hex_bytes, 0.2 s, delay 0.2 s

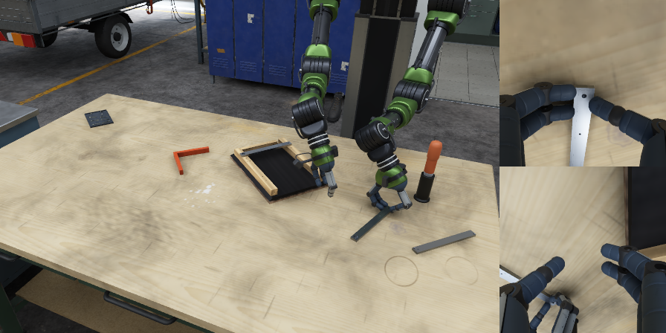R 227 702 1008, 20 98 9, -27 -3 96, 41, tips 0 -30 145, 12 29 146, -12 29 147. L 411 762 968, 6 100 -6, 70 -9 -71, 13, tips 0 15 128, 12 -15 130, -12 -15 130. Base. Camera 764, 0 53 85, 100 0 0

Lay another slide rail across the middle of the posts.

800800800800800800AAC8008008008008008008008008008018047F3801811801FFF8007E67FC80080E7FD800813806800800800
